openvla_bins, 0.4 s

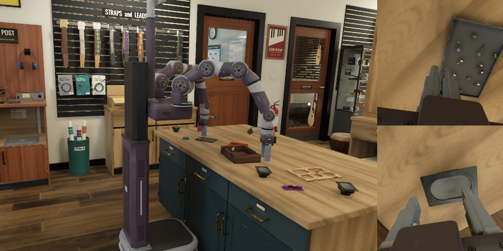R 402 166 1580, -3 98 19, -2 19 -98, 64. L 116 68 2273, -2 98 19, 50 -16 85, 8. Base. Camera 554, 3 -98 -19

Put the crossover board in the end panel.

129 129 127 128 128 128 173 129 128 127 128 128 128 24 131 64 128
